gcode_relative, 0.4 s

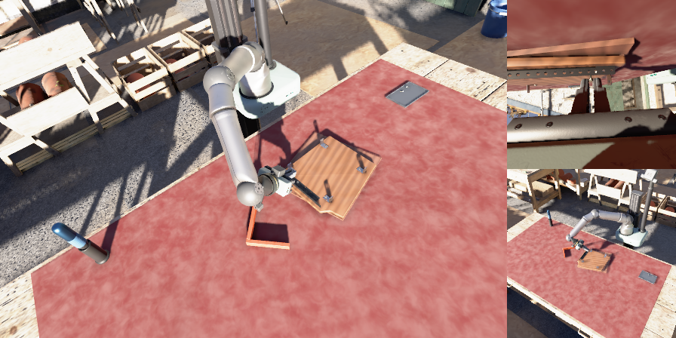R 537 -207 45, -22 82 -53, -97 -26 0, 6. Base. Camera 1002 -557 808, -58 27 -77, 57 81 -15

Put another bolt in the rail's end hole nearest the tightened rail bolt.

G91 G1 X-0.4 Y0.5 Z-1.9 A0.0 B0.0 C0.0 S4.7
